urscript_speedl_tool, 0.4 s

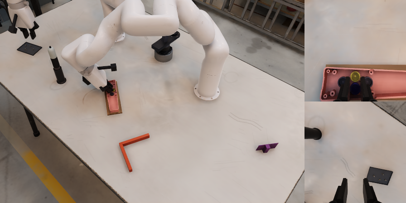R -593 809 1134, 0 100 0, -98 0 21, 29. L -205 959 921, 49 87 10, 21 0 -98, 18. Camera 1001, 1 76 65, 100 -1 0

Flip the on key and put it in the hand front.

speedl(in_tool([0.000, 0.000, 0.000, 0.00, 0.00, 0.00]), a=5) # right
rq_move(173) # right
speedl(in_tool([0.000, 0.000, 0.000, 0.00, 0.00, 0.00]), a=5) # left
rq_move(158) # left
